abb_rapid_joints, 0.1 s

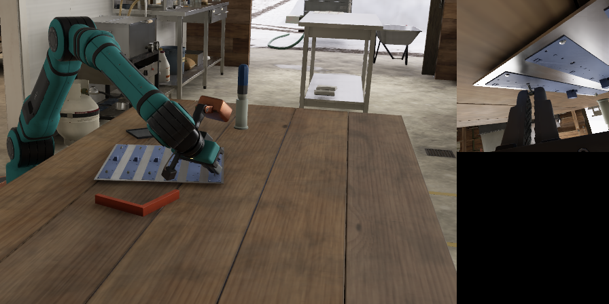R joints 56 41 67 46 93 -116, 696 -662 29, 45 62 -64, -81 59 1, 6. Base. Camera 667 -2103 502, 4 96 -29, 100 -3 3
MoveAbsJ [56.3,40.7,66.9,46.0,93.1,-116.5], vmax, fine, tool0;
g_MoveTo 5.8;
Set_base [0.0,0.0,0.0];

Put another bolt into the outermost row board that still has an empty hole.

MoveAbsJ [56.3,40.7,67.0,45.9,93.0,-116.6], vmax, fine, tool0;
g_MoveTo 0.2;
Set_base [0.0,0.2,0.0];
